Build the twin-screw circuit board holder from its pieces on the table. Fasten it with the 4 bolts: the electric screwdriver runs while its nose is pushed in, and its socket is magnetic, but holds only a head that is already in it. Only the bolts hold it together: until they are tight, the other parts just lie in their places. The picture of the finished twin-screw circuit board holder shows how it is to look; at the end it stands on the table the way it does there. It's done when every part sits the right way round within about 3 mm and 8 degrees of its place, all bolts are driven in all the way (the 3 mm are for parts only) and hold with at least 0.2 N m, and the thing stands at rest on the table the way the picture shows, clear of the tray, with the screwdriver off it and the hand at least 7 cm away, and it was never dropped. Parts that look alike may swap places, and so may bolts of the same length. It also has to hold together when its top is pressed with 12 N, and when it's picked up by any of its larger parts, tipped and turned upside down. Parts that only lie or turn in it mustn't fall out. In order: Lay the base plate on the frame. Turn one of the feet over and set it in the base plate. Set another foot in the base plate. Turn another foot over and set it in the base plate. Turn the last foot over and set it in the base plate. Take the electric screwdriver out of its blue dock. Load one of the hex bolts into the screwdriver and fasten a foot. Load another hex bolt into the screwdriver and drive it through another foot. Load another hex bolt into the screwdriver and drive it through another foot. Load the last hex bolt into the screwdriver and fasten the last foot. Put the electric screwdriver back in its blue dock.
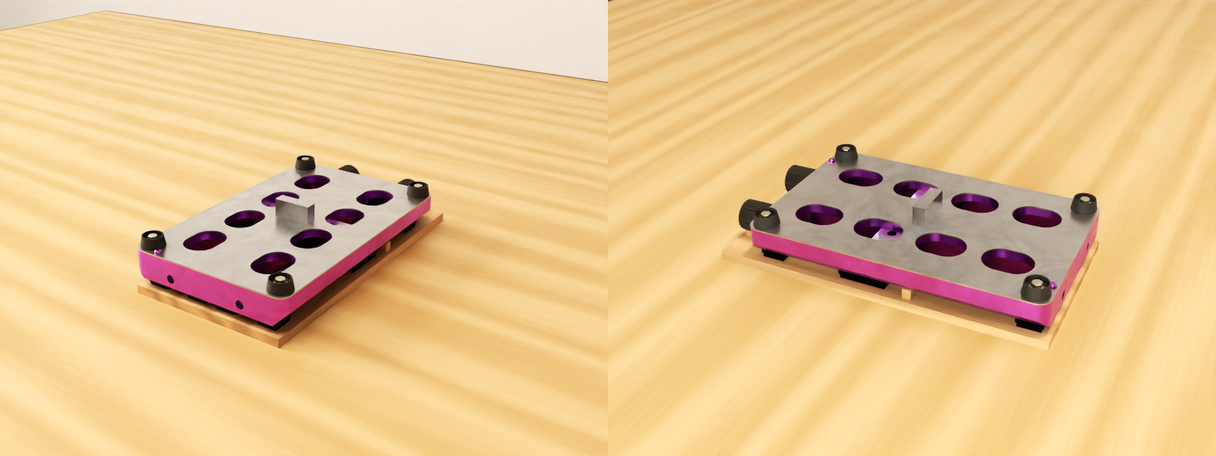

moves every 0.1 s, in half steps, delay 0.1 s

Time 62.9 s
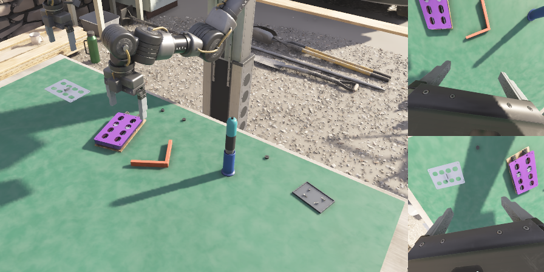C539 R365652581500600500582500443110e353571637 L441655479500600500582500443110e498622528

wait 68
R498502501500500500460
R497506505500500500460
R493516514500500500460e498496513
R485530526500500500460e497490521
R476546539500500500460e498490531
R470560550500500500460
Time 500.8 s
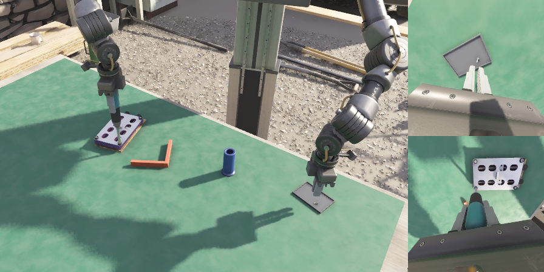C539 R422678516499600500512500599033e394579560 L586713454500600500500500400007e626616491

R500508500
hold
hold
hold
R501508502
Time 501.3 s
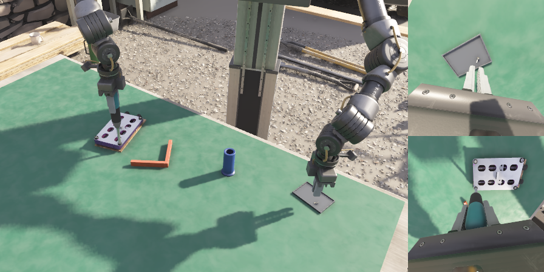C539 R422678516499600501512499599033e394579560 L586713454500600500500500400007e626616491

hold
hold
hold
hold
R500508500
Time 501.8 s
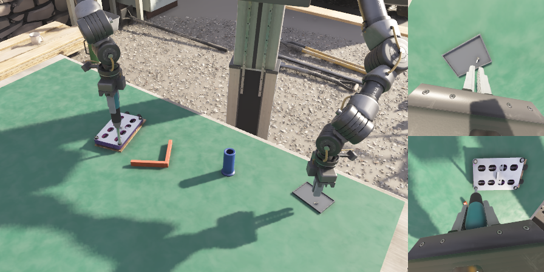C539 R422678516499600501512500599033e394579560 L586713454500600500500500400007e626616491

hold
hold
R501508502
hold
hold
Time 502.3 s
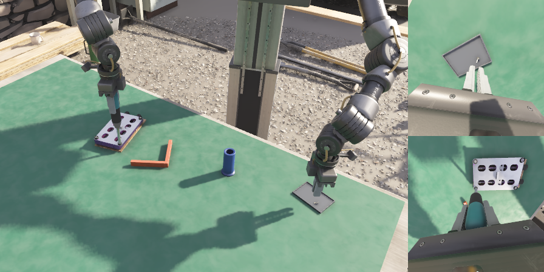C539 R422679516499600501512500599033e395579560 L586713454500600500500500400007e626616491

hold
R500508500
hold
hold
hold
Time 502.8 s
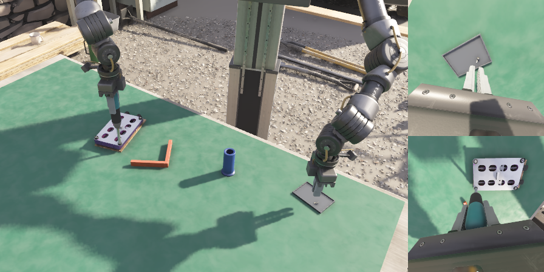C539 R422679516499600501511499599033e395579560 L586713454500600500500500400007e626616491

hold
hold
hold
hold
R501506502 L499498498
R501504502
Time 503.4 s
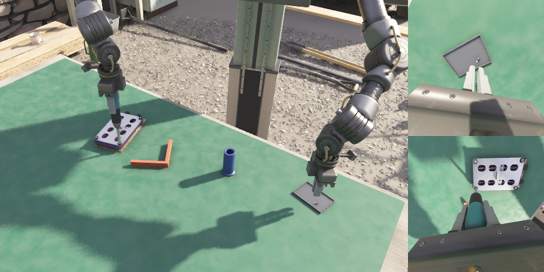C539 R422679516499600501512499599033e395579560 L586713454500600500500500400007e626616491

hold
R500500500
R500498500
R500492500
R501484502
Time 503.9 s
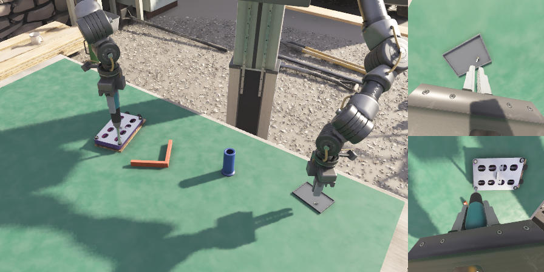C539 R422678516499600501512499599033e394579560 L586713453500600500500500400007e626616491

R501470502
R501452502 L503500500
R501450502
R501460502
R500476500
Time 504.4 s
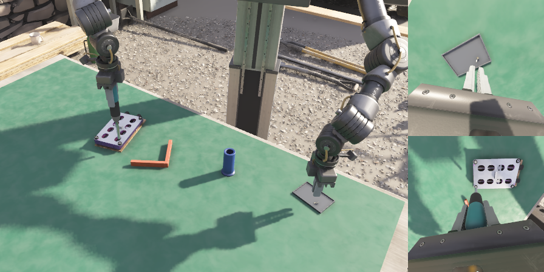C539 R422671516500600500512500599033e393575561 L586713453500600500500500400007e626616491

hold
R499496498
hold
hold
hold
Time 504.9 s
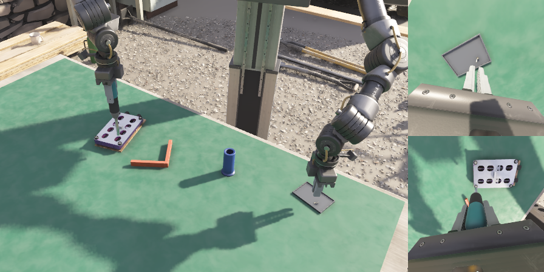C539 R422668516500600500512500599033e393574562 L586713453501600500500500400007e626616491

hold
hold
hold
R501498502
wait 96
L501500502500500500504
L503506500500502500500
L507514499500506500500
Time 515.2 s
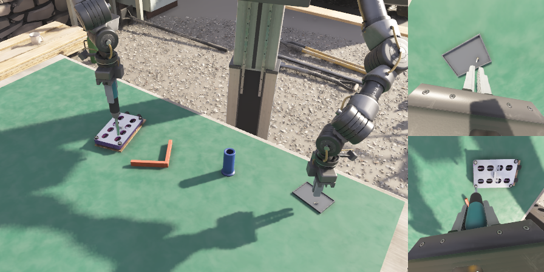C539 R422668516500600500512500599033e393574562 L586713453500600500500500400007e626616491

L510526499500508500500
L513534499500510500500
L511540501500510500500
L508538501500508500500
L504532502
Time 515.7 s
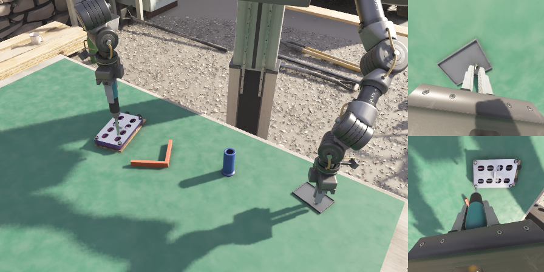C539 R422668516500600500512500599033e393574562 L588721453501600500493500400011e624618491

L503522500
L500512500
L500504500
hold
hold
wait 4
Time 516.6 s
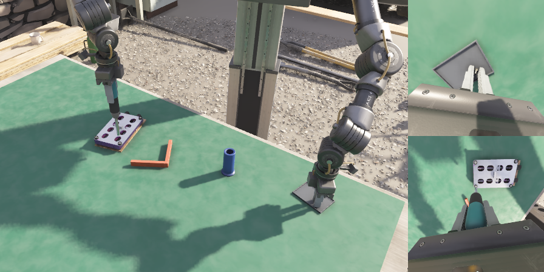C539 R422668516500600500512500599033e393574562 L589724453501600500492500400011e621619492

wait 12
L500498500
L500496500500500500495
hold
hold
hold
L501500502
L503500503
L505500503
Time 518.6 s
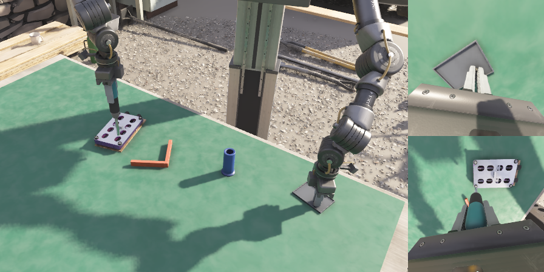C539 R422668516500600500512500599033e393574562 L589724453501600500492500400006e621619492

L507500505
L508500506
L507500508
L505500506
hold
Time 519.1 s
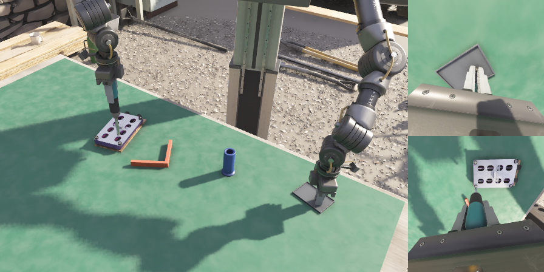C539 R422668516500600500512500599033e393574562 L590724454501600500492500400006e623619493

L501500502500500500504
hold
hold
L498500501
L493500501
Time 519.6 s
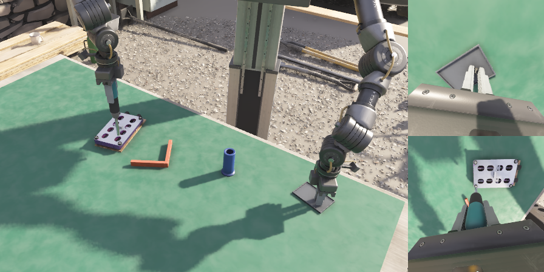C539 R422668516500600500512500599033e393574562 L590724455501600500492500400010e623619493

L489500502
L487500501
L490500501
hold
L498500501
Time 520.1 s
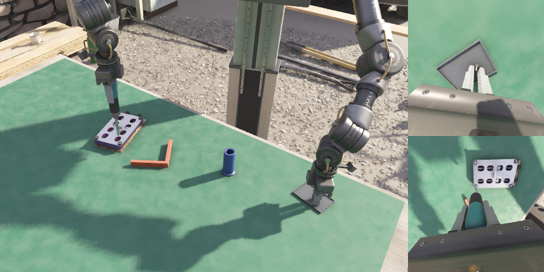C539 R422668516500600500512500599033e393574562 L588724455501600500492500400010e622620493

hold
hold
hold
L500500500
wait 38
L500502500
hold
hold
L501502502500500500490
hold
hold
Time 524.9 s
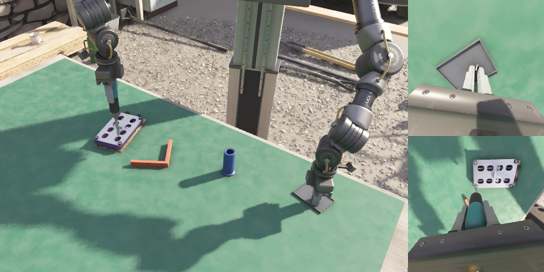C539 R422668516500600500512500599033e393574562 L588724455501600500492500400002e621620493

hold
R503496500
R510492499500504500500 L501496502
R519486497500508500500 L501490502
R536478498500514500500 L500472503500502500500
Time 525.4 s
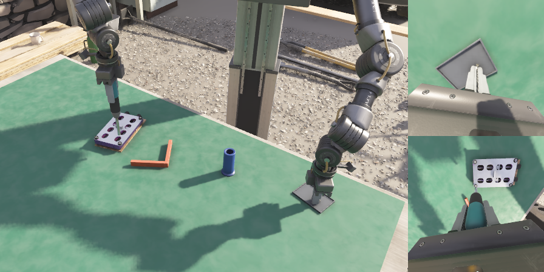C539 R423667516500600500515500599033e393574561 L588724455501600500492500400002e622620493

R552470499500520500500e509482471 L498456507500506503500
R572460498500528500500e518462450 L491446524497516508500
R585454497500534500500e526452435 L484446543491528514500
R594452495500538500500e533452426 L475456569485544519500
R599456498500538500500e542452421 L468464589479556524500e603496548
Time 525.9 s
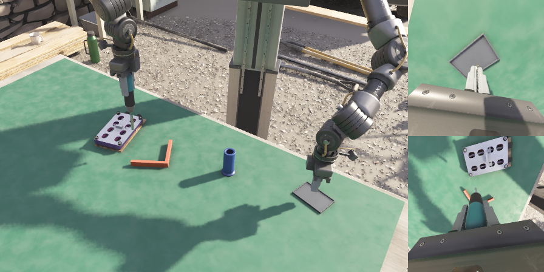C539 R438660515500600500535500594033e396568553 L585713460495600496479495402002e633617494

R599460498502538499500e552454417 L463470604473564526500
R601464497502538499500 L459470605470566526500
R601474500502538499500e570464415 L453478607464568523500
R601474497500538500500 L446478600460566521500
R602480496500538500500e583476419 L434482592456564520500
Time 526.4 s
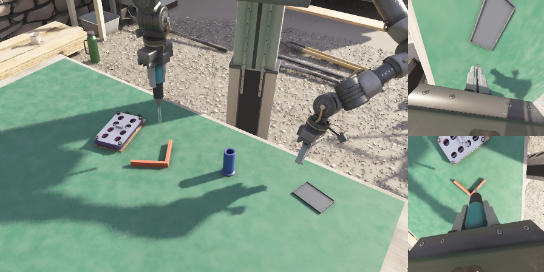C539 R462652514500600500563500578033e409558533 L575706485470593482436466432002e654617507

R601486494500538500500 L425484581453560520500
R590492496500534500500 L413486576448558516500
R574494499500528500500 L407490573444556515500
R552496499499520498500e550494467 L403490571441554512500
R533498501499512498500e535488480 L403490571438550509500
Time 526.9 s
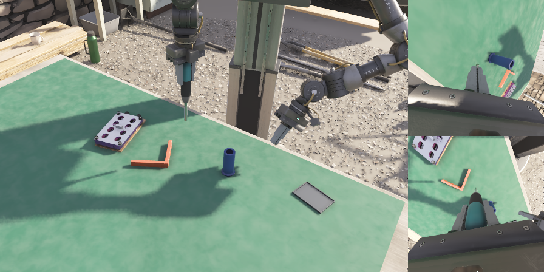C539 R484649513499600500582501558033e428556516 L556703504445577468421439489002e657625521

R516500500 L399490564434546507500
L396494557432544507500
L389496544430540505500e408554541
L384502535429538504500
L379504523428534502500
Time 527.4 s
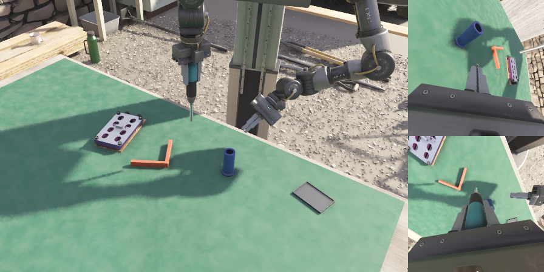C539 R487649513500600500584500555033e433555513 L531701517427552457432447551002e641641533

L381508516428530502500
L383506506429524501500
L388508500433518500500
L396506490445512498500
L409506481460508497500
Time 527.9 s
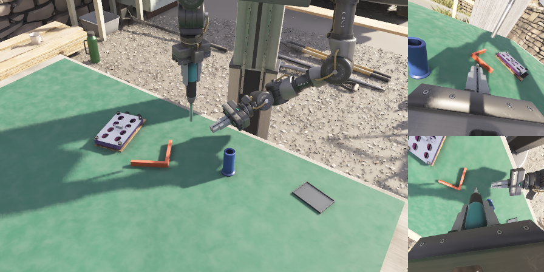C539 R487649513500600500584500555033e433555513 L502703519416524451448488584002e612649540

L427504474477504498500
L445502474
L463502479
L478500487
L489500494
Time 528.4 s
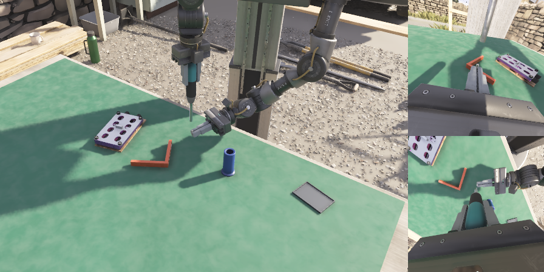C539 R487650513500600500584500555033e433555513 L487704514415517450450500586002e592649543

hold
hold
hold
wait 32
R500504500
R500514503
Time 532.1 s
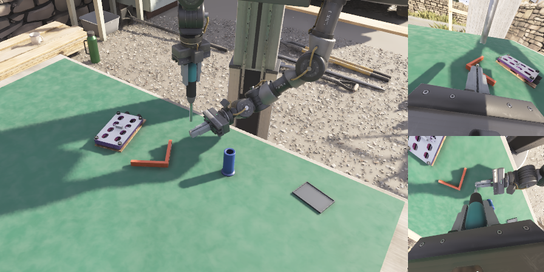C539 R487650513500600500584500555033e433555513 L486704513415518450450500586002e591649543

R498528504
R498536504
R500538503
R500532503
R501524502
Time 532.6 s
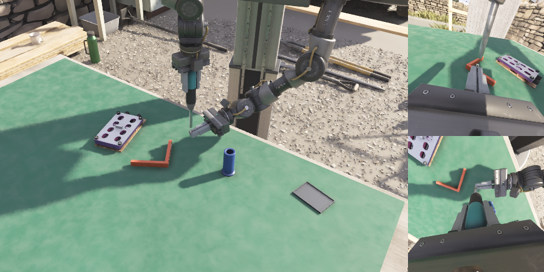C539 R487658513500600500584500555033e433562513 L486704513415518450450500586002e591649543

R500514500
R500506500 L501498502
R500502500
R499500498e500494500
hold
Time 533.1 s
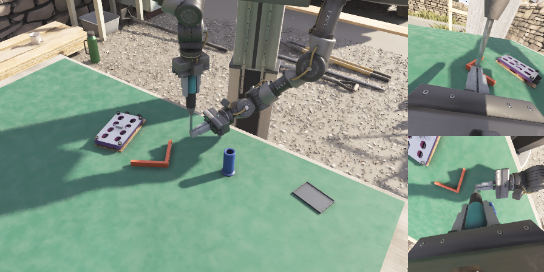C539 R487661513500600500584500555033e433564513 L486703513415518450450500586002e591649543

R504498499
R510498502
R504498507
R495498507
R492498499
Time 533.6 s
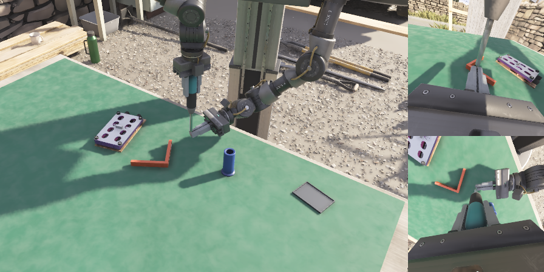C539 R487661514499600499584501555033e434564513 L486703514415518451450500586002e591649543

R496498493
R506500495
R511500501
R507498508
R498498507
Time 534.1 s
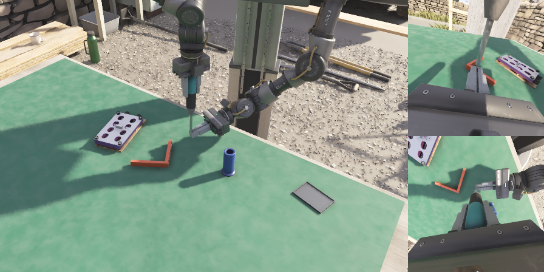C539 R487661513499600500584501555033e434564513 L486703513415518450450500586002e591649543

R493498501
R495500494
R503500495
R510500499
R505498506
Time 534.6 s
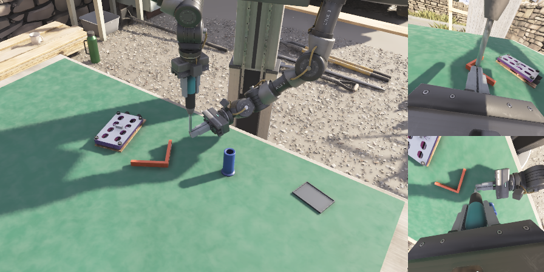C539 R487661513499600500584500555033e433564513 L486704513415518450449500586002e591649543

R498498507
R493500501
R495500494
R502500496
R508500501 L502498499
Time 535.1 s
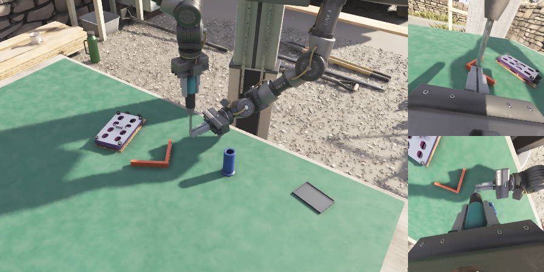C539 R486661513500600500584500555033e433564514 L486704514415518450450500586002e591649543

R505500506
R501500507499494498500
R495500504500476497500
R497500500502456499500e502492499 L497498500498500501500
R500500497503444500500
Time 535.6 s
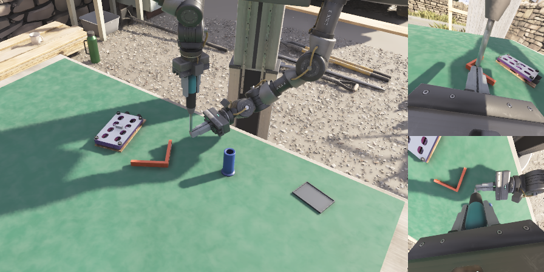C539 R486661514500600499575500566033e433564513 L486704514415518450450500586002e591649543

R504498499501442502500
R506496500500442500500
R501498502500444500500
R498498501502444499500
R498498501502444499500
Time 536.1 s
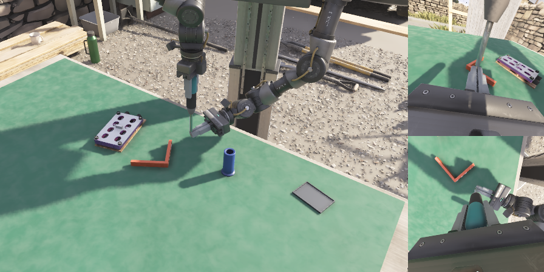C539 R487661514499600500535500594033e434563513 L486703513415517450450500586002e591650543

R500498500502444499500e503490497
R503498500500444500500 Le496494498
R503496500500442500500
R501494502500442500500
R498500504502444499500
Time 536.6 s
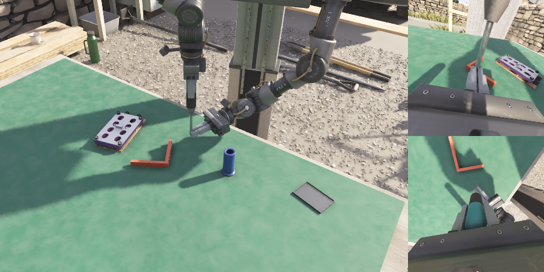C539 R487661513499600500487500599033e434562512 L486703513415517450450500586002e591649542

R498498501500444500500
R500498500500444500500
R502498499500442500500
R503496500500444500500
R501498502500450500500
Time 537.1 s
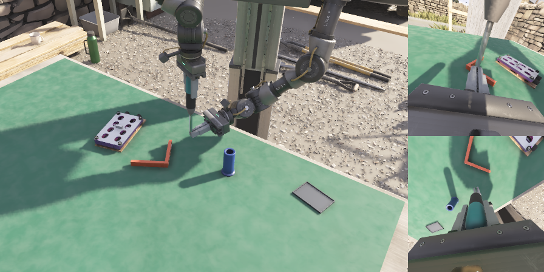C539 R487661514500600500443500582033e434561512 L486703513415517450450500586001e591650542

R498498501500468500500
R498500501
hold
hold
hold
hold
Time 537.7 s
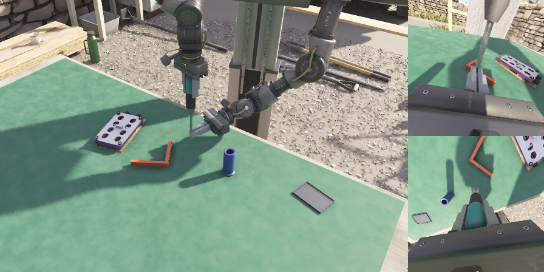C539 R487661514500600500432500573033e434561512 L486703513415517451450500586002e591649542

hold
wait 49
L500500500500500500515
L500500500500500500507
hold
L501500502
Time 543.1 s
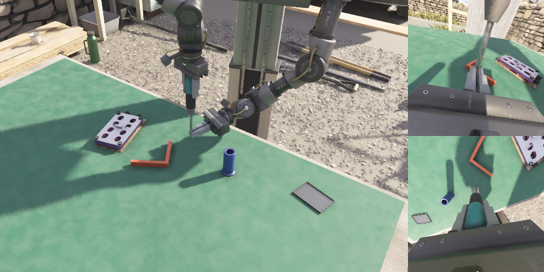C539 R487661514500600500432500573033e434561512 L486703513415517450450500586010e591649542

hold
L505500503
R500494500 L511500506
R500492500 L524500516
R500490500 L539500524
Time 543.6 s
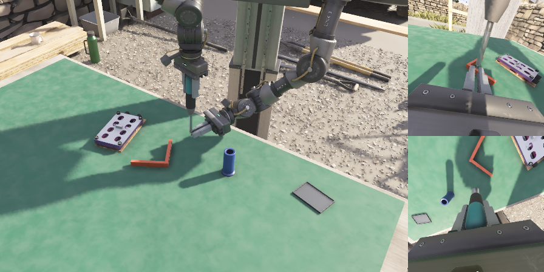C539 R487661514500600500432500573033e434561512 L487704514415517450450500586007e592650542

R494488500e498484501 L560498532
R486486499 L576494535e571502505
R464484495 L587488527
R441484493 L594480513
R414486493 L597474495
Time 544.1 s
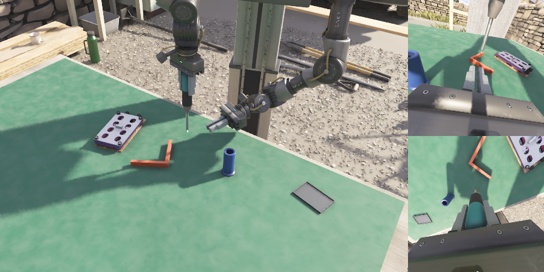C539 R482658513500600500432499573033e432558514 L504702521415518450450500586007e606650543

R399484490 L598468481
R390484490 L600470471
R393486496e423480573 L601476470
R395490507 L607482468
R399496522 L606488469
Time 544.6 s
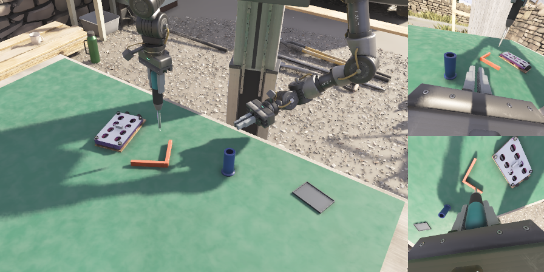C539 R457656511500600500432500573033e412554529 L529695516415518451450500586007e630645535

R402504540 L595496472e569468479
R403506553e431518603 L580500476
R407506560 L555502481
R409508563 L535502488
R417512570 L517502496
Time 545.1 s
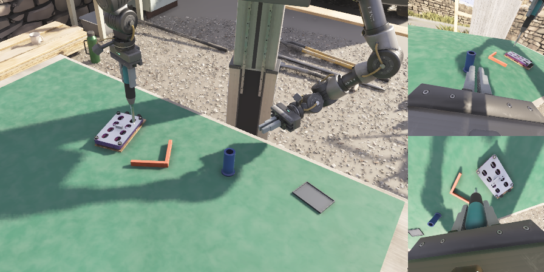C539 R434657522500600500432500573033e395555553 L548695510415518451450500586007e646637531

R427516577e461526616
R439518585
R450520592
R459522599
R469526604
